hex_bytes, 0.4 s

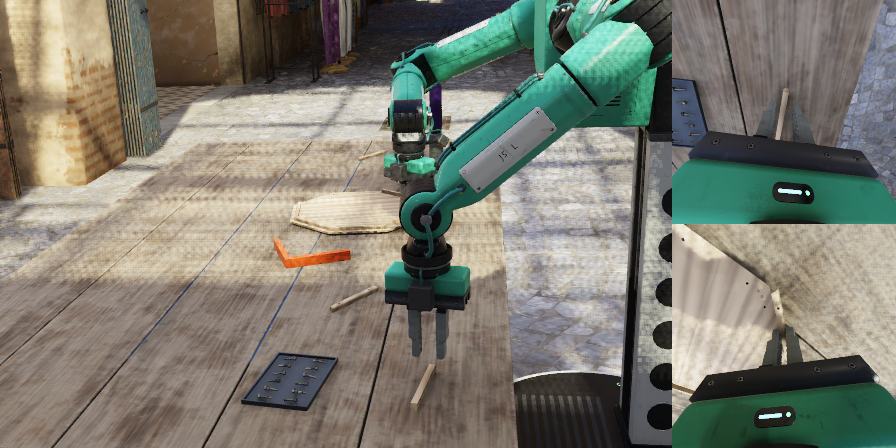R 135 550 1763, 0 100 0, 69 0 -73, 8. L 105 545 1090, 1 100 2, 94 0 -34, 24. Base. Camera 589, -2 31 95, 100 5 0

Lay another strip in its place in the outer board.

7F8802814800800800FFF7D082087180C7EC7D1C78800800800
